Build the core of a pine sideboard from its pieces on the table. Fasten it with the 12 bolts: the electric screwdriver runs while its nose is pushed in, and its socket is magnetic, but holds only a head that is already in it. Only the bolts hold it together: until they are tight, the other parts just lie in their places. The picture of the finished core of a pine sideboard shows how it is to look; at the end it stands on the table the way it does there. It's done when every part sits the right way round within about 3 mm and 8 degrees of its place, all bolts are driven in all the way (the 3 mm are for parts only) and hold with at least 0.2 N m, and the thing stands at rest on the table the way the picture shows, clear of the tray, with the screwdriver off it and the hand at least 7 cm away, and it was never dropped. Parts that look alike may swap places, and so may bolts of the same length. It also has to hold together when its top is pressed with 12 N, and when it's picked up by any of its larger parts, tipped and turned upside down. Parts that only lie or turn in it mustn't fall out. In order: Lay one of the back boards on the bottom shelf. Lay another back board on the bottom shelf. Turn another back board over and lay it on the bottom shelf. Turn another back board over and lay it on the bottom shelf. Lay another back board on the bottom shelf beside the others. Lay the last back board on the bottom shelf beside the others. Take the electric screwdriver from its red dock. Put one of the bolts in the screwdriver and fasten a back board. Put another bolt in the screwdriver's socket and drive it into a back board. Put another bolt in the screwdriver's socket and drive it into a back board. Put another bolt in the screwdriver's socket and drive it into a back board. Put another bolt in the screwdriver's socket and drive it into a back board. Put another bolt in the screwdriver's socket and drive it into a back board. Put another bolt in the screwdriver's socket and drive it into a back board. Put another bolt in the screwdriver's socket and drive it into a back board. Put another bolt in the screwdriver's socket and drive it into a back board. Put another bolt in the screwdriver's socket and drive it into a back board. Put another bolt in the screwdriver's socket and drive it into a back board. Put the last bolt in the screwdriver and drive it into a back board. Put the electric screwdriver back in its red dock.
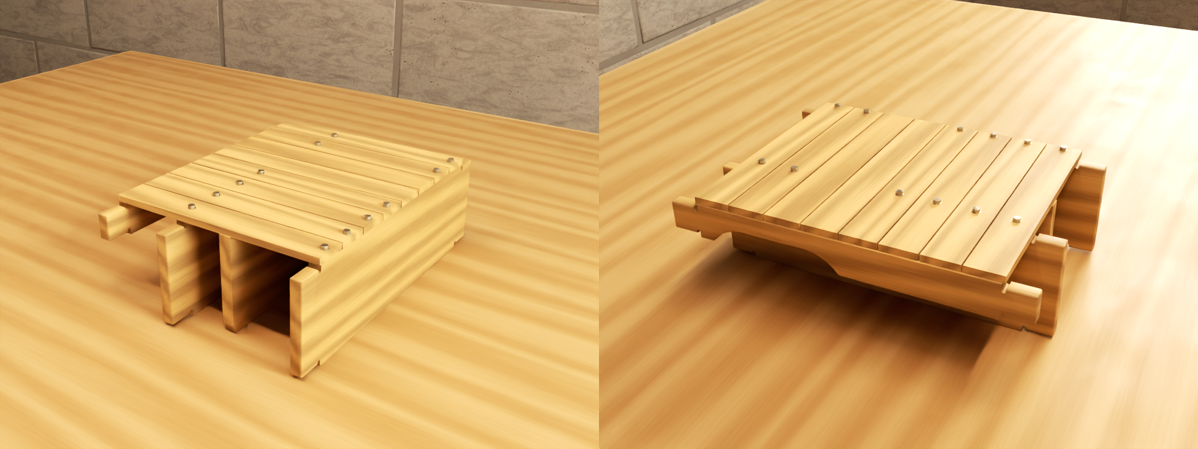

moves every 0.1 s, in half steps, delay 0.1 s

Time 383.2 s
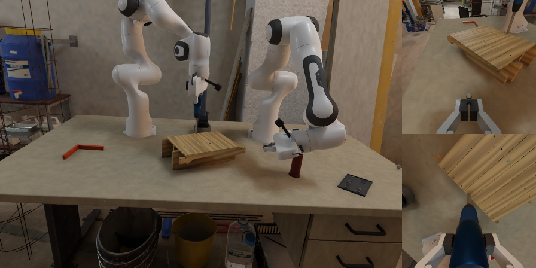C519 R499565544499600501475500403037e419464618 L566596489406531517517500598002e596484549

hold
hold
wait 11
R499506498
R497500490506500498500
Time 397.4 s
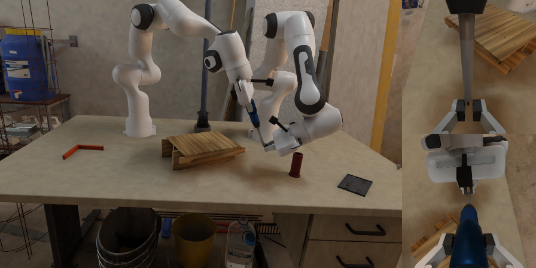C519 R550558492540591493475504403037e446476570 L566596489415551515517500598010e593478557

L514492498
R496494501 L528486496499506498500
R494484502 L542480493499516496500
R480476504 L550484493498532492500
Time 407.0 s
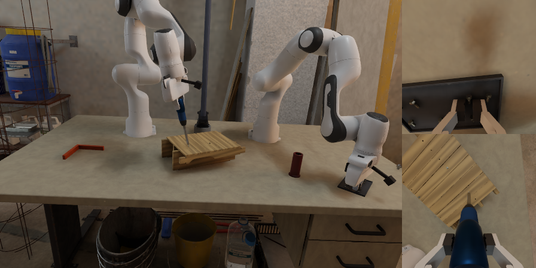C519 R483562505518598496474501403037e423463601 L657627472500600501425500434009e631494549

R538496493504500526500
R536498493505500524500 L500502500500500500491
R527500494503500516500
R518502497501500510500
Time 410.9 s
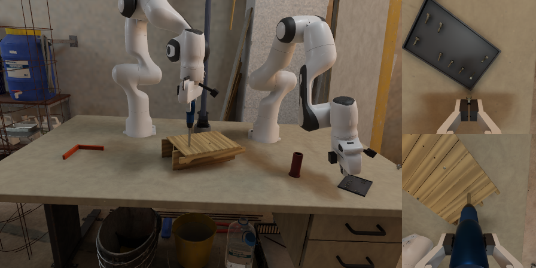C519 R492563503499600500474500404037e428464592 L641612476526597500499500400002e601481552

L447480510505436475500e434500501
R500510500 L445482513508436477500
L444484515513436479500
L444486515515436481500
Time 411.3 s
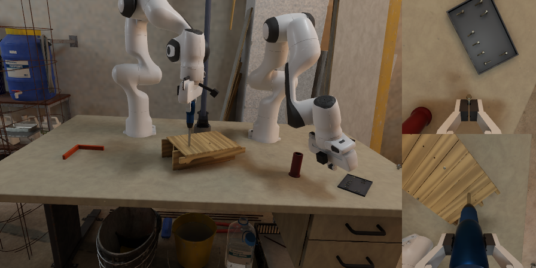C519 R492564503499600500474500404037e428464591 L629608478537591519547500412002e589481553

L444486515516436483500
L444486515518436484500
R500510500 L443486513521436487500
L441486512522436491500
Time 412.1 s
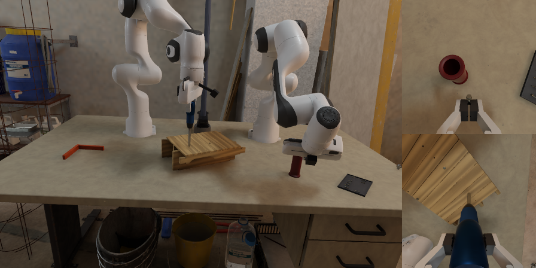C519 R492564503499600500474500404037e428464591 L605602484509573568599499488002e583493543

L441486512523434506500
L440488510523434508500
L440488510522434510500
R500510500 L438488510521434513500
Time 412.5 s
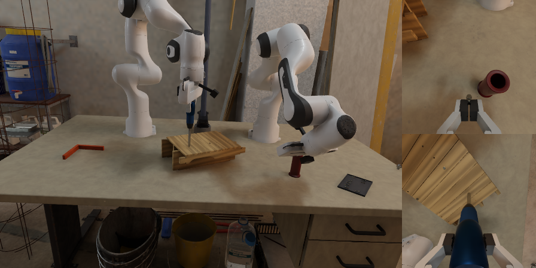C519 R492564503499600500474500404037e428464591 L592599487472561574593499536002e586495540

L440486508519434515500
L439486506518434518500
L441486505514432519500
L441488505510432520500
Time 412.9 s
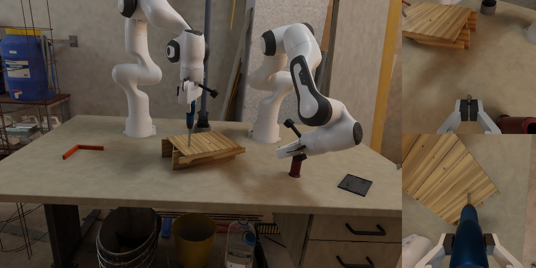C519 R492564503499600500474500404037e428464591 L578596488434547558566499575002e590491543

R500510500 L445492504508438519500e505468530
L451498504507444517500
L465504502504456513500
L484508501501470510500
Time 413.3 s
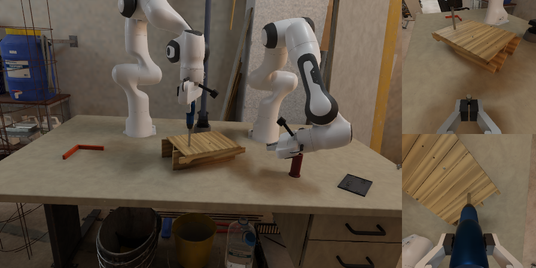C519 R492564503499600500474500404037e429464591 L567595489410534526528499596002e591485549

L494508500500484506500
R500510500
hold
hold
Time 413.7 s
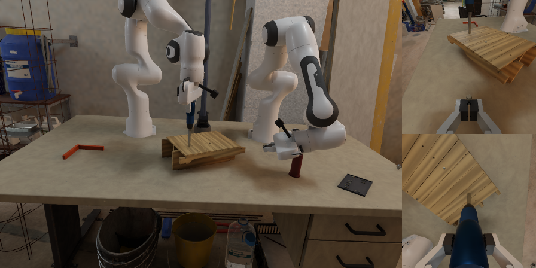C519 R492565503499600500474500404037e429464591 L566596489406531517517500598002e591485549

hold
hold
hold
hold
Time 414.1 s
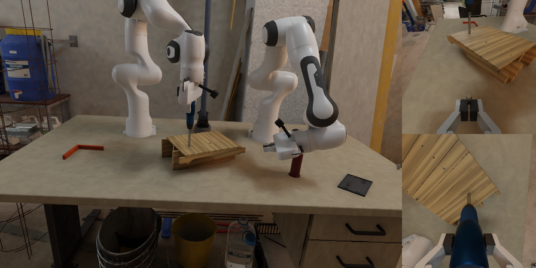C519 R492565503499600500474500404037e429464591 L566596489406531517518500598002e591485549

hold
hold
hold
hold
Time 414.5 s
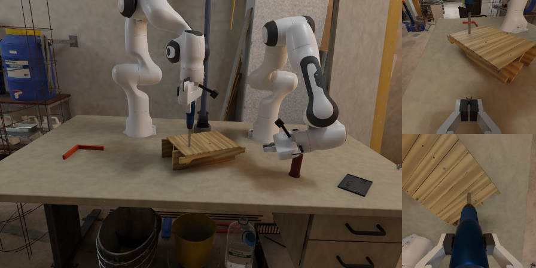C519 R492565503499600500474500403037e429464591 L566596489406531517518500598002e591485549

hold
hold
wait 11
R499506496501500498500
R495498489507500496500
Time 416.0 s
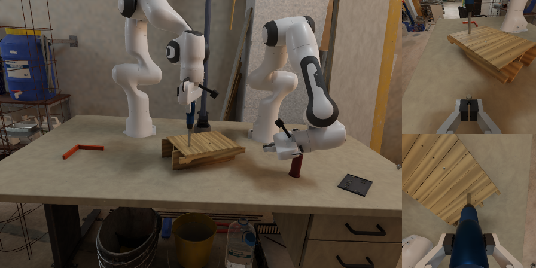C519 R492565503499600500474500404037e429464591 L566596489406531517518500598002e591485549

R490498476517500493500
R488504462527500492500
R485508452533500490500
R487512450533502490500
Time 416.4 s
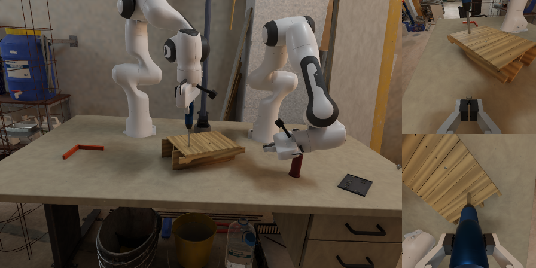C519 R490564497504598517475517405037e430467580 L566596489406531517517500598002e591485549

R488512455529502491500
R491510465523500493500
R494500479513500494500
R497486490
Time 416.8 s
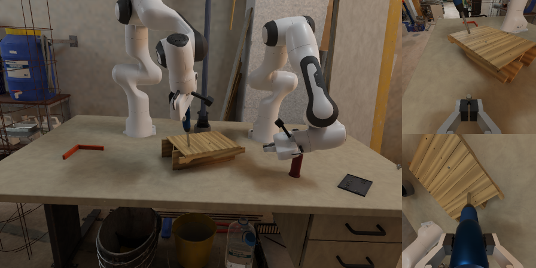C519 R488567489509592538477539411037e432473567 L566596489406531517518500598002e591485549

R510466497495502497500
R527454500493502496500 L500500500
R553452503488502493500
R581464505482502489500
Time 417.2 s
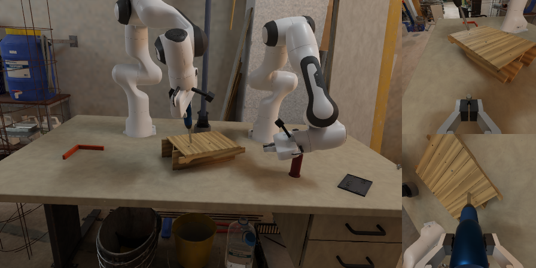C519 R491560488513593534476537410037e432471571 L566596489406531517518500598002e591485549

R601476509479504486500
R605484510479504486500
R607484509476504484500
R607482509476504484500
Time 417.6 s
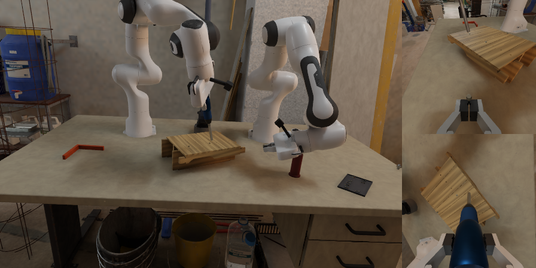C519 R512555490522595520477525406037e435471574 L566596489406531517518500598002e591485549

R607482509476504484500
R609482507476504484500
R603486508478504484500
R590490506481504485500
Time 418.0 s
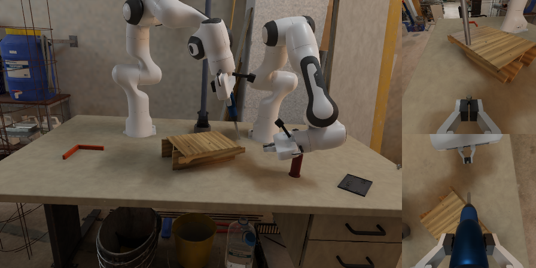C519 R536551492533594503476511404037e440472573 L566596489406531517518500598002e591485549

R566498505486502490500
R540508502489500493500
R516510499
R504508499
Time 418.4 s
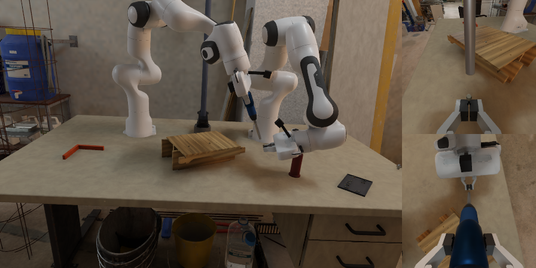C519 R548551493539592493475503403037e443474572 L566596489406531517518500598002e591485549

hold
hold
R500498500
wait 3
R500498500499502498500
hold
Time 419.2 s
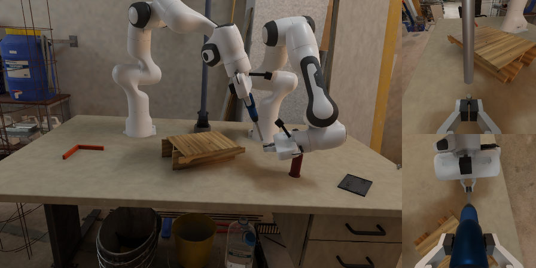C519 R548552492540592493475503403037e443474572 L566596489406531517518500598002e591485549

R500498500500500500500
hold
hold
hold
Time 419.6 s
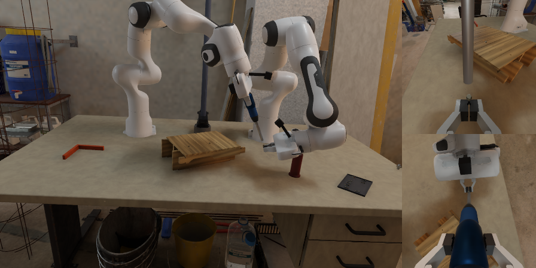C519 R548552492540591493475503403037e443474572 L566596489406531517518500598002e591485549

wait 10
R500502500
R500512500
R502520499
R504522499
R504518499
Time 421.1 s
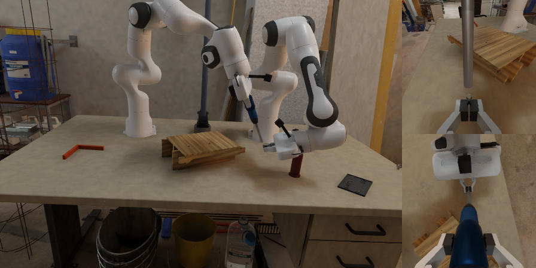C519 R548555492540591493475503403037e444475570 L566596489406531517518500598002e591485549

R502512499
R504504499
R504502501
R504502501
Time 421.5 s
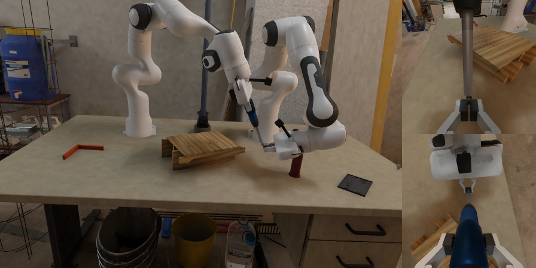C519 R549557492540591493475504403037e445476569 L566596489406531517517500598002e591485549

R504502499
R504502499
R504500499
R504502499 L498496501499500496500
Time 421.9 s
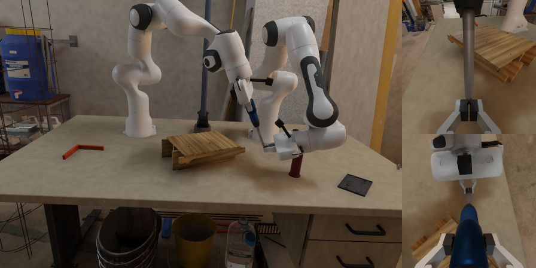C519 R550557492540592493475504403037e445476569 L566596489406531517517500598002e591485549

R504504499 L500496500498500486500
L500496500496500480500
R502508499 L500496500495500476500
R502510499 L498496501495500478500
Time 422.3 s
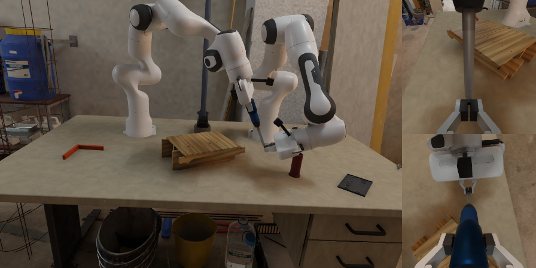C519 R550557492540592493475504403037e445476569 L567596489410541516517500599002e590481553

R504512499 L498496501497500482500
R504512499 L498496499498500488500
L498494499498502494500
R500504500
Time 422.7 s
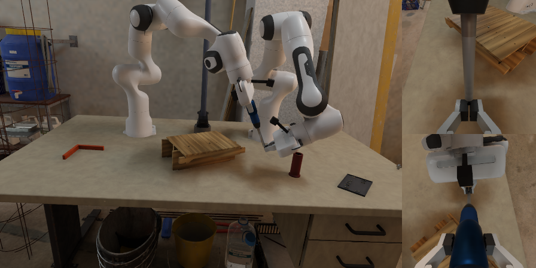C519 R551559492540591493475504403037e446476568 L567596489415551515517499599002e589479556

R500500500
R498500501 L496496501
R498498501
hold
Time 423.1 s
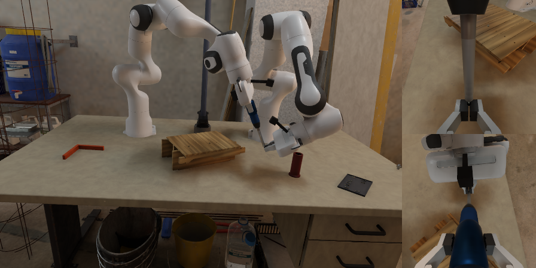C519 R550558492540591493475504403037e445476569 L567596489416552515518500598002e589478557

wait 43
R500500500
R500498500 L500498500500500500515
L500498500500500500508
L500500500
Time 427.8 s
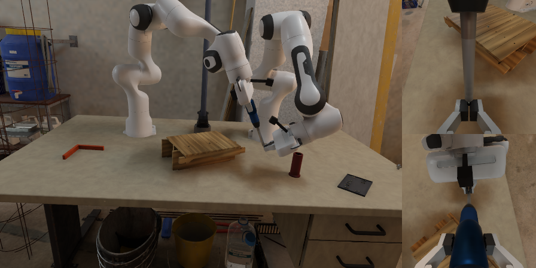C519 R550557492540591493475504403037e445476569 L566596489416552515518500598004e589478557

hold
R499496498
hold
hold
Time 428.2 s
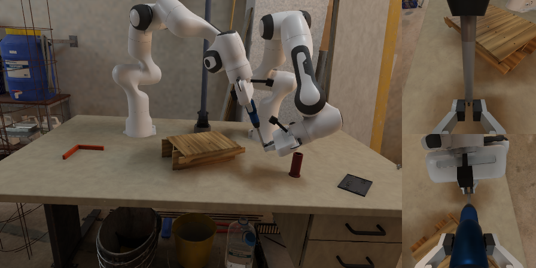C519 R550558492540592493475504403037e445476569 L566596489416551515518500598010e589478557

hold
L502498499
L510492499
R498496501 L524486497500502500500
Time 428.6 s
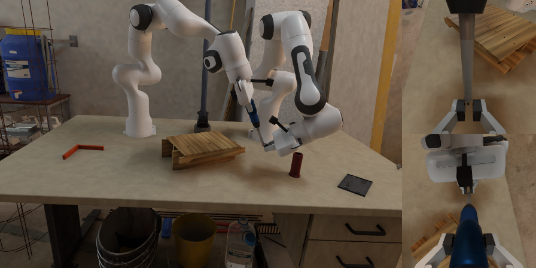C519 R550557492540591493475504403037e445476569 L567595489416552515518500598010e590478557

R494488502 L538482495499512496500
R485478505 L548482494498526492500
R467472514 L551490497496546489500
R445476525501500502500 L554502500493560485500
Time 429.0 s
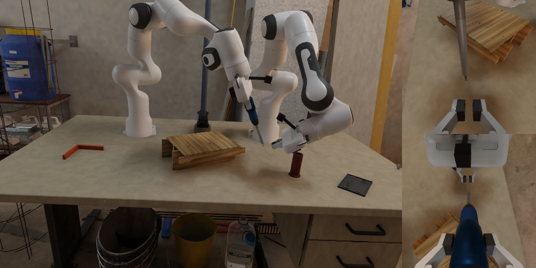C519 R546554493540591493475503403037e442473572 L577592488423556529536500593009e591479555

R426486537501500504500 L555510502491566486500e485530465
R413498545502500506500 L554512500491566486500
R408504549502500506500 L552512501490566486500
R409506551502500506500 L552512499486566488500
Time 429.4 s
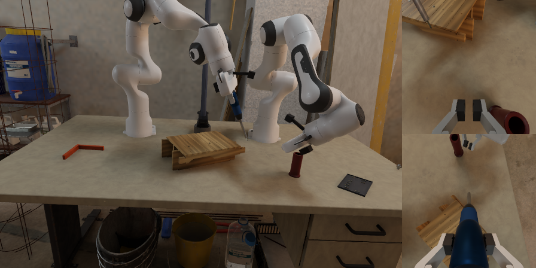C519 R529553502538592493475503403037e434466586 L589594489450566556575501566009e589485549

R406506550502500506500 L552514499484566488500
R406508550502500506500 L552516499484566490500
R406506550502500506500 L553514496483566493500
R404506550502500508500e454496575 L553514496482566495500
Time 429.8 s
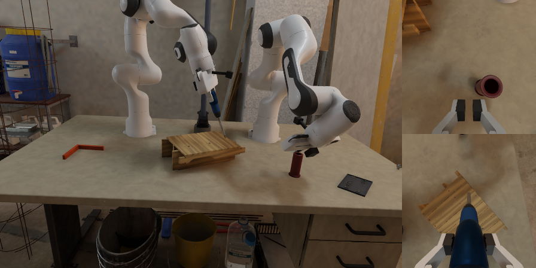C519 R509555513535594493474502403037e426463603 L601597488484576563597501523009e586486548

R404504550 L551514497482566497500
R404504548502500506500 L551516497481566500500
R406502548502500506500 L551516495482566501500
R406502548502500506500 L551516495480566504500
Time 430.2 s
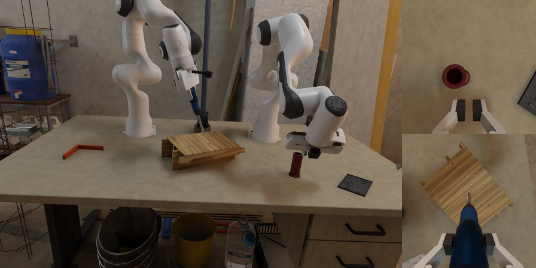C519 R489556523531595494474502403037e415464620 L612600487512584554597502475009e586483552

R406502548502500506500 L549518496481568506500e504478526
R412502546502500506500 L551516495481566508500
R422506540502500506500 L547516496484566509500
R438512531 L551516495485566513500
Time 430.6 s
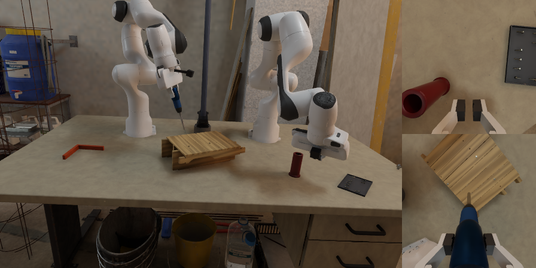C519 R470557533528596494474501403037e406471637 L623604486529590533573501432009e588478557

R460516521503500503500 L547518496486566515500
R481514512 L549518496488564516500
R493508504 L547518496491564517500
L547518496493564517500
